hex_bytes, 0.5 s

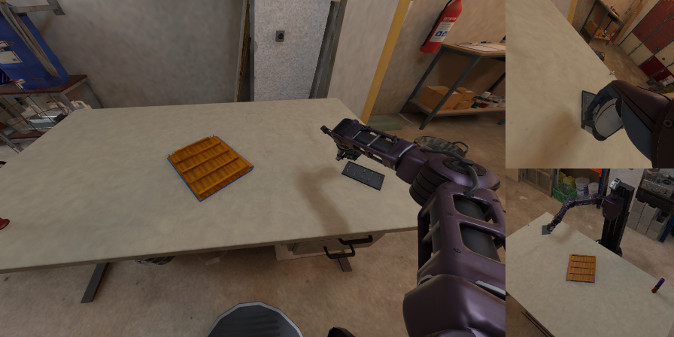R 352 469 509, -4 100 7, 89 1 45, 0, tips 15 34 89, 16 45 91, 5 37 56, -8 35 50, -18 34 46. Base. Head -5 45. Camera 539, 0 71 70, 100 0 0

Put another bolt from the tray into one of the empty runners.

9524C17748195E43F7FFF800800800800800800800800800800800800800800800800800800800800
